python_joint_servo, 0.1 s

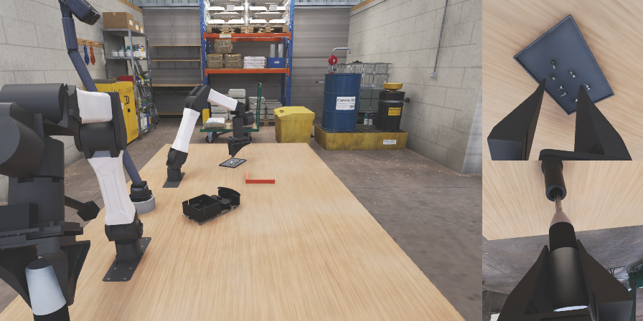R joints -81 15 67 68 87 -1, 129 -700 219, 12 -48 -87, 98 19 3, 36. L joints -39 25 89 65 90 -20, 321 528 58, 3 2 -100, -31 95 1, 42. Camera 368 -1014 498, 0 96 -30, 100 -1 -1
right.servo_j([-1.417, 0.259, 1.176, 1.186, 1.526, -0.021])
right.gripper.move(0.036)
left.servo_j([-0.676, 0.430, 1.547, 1.129, 1.568, -0.357])
left.gripper.move(0.042)

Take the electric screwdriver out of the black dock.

right.servo_j([-1.415, 0.136, 1.237, 1.163, 1.525, -0.023])
right.gripper.move(0.026)
left.servo_j([-0.673, 0.430, 1.587, 1.090, 1.570, -0.218])
left.gripper.move(0.038)
